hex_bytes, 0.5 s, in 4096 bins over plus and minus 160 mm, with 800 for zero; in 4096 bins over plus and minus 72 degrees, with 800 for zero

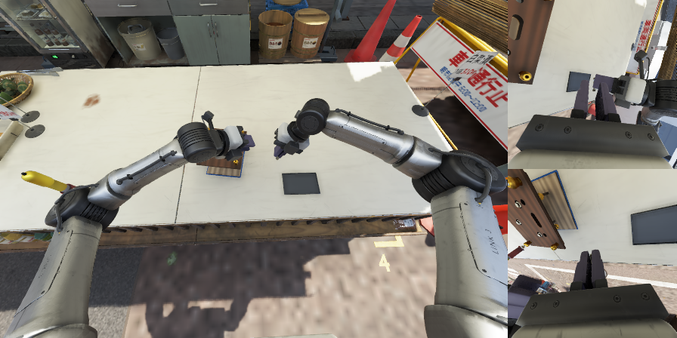R 86 491 318, -40 92 -3, 91 39 -14, 4. L -21 432 311, 64 62 45, 66 -74 8, 15. Base. Head -2 63. Camera 668, 0 89 45, 100 0 0

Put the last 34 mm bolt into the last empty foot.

7E956B7DC8A17DACEBF54800800800800800800D7C800800800800800
